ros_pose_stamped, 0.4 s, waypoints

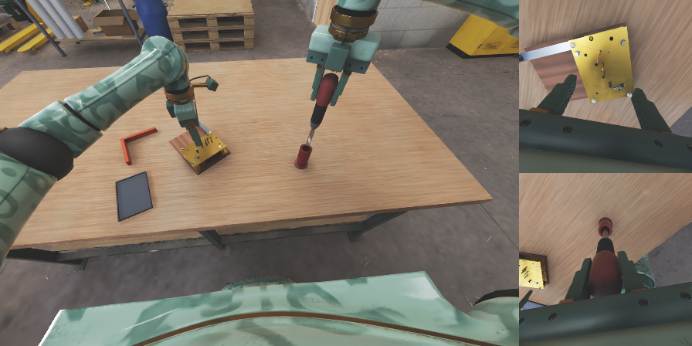R 524 -189 267, 0 0 -100, -50 -87 0, 35. L 595 156 117, 0 0 -100, -98 -20 0, 80. Base. Camera 174 -6 509, 54 -5 -84, -9 -100 0
right_pose: {position: {x: 0.5241, y: -0.1887, z: 0.2672}, orientation: {x: -0.966, y: 0.258, z: 0.001, w: 0.001}}
right_gripper: {position: 0.0354}
left_pose: {position: {x: 0.5945, y: 0.1558, z: 0.1166}, orientation: {x: 0.775, y: -0.632, z: -0.001, w: 0.002}}
left_gripper: {position: 0.0799}
base: {forward: 0.0000, left: 0.0000, turn_left: 0.000}

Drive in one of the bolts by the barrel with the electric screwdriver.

right_pose: {position: {x: 0.5238, y: -0.1890, z: 0.2682}, orientation: {x: -0.966, y: 0.258, z: 0.001, w: 0.001}}
right_gripper: {position: 0.0254}
left_pose: {position: {x: 0.5942, y: 0.1555, z: 0.1168}, orientation: {x: 0.775, y: -0.632, z: -0.001, w: 0.002}}
base: {forward: 0.0045, left: 0.0130, turn_left: 0.000}
